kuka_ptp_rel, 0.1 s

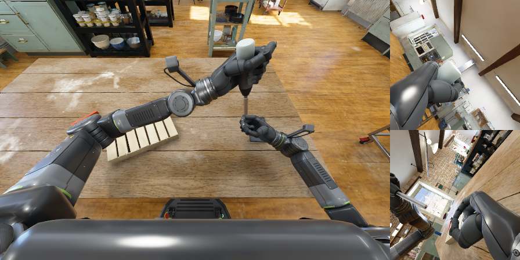R joints -3 42 -7 106 143 -52 -1, 371 -171 922, -24 94 22, 97 25 0, 0, tips 18 41 105, 19 53 107, 7 45 63, -10 43 56, -22 42 51. L joints 65 20 -69 114 106 8 51, 351 -164 1179, -47 -80 37, -88 41 -24, 0, tips 36 -65 102, 19 -35 71, 5 -34 71, -9 -29 68, -21 -28 66. Torso joints 249. Base. Head 0 53. Camera 104 -2 1323, 53 0 -85, 0 -100 0

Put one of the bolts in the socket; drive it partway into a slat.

L: PTP_REL {A1 0.72, A2 -0.17, A3 -0.98, A4 -0.10, A5 0.75, A6 0.98, A7 -0.51}
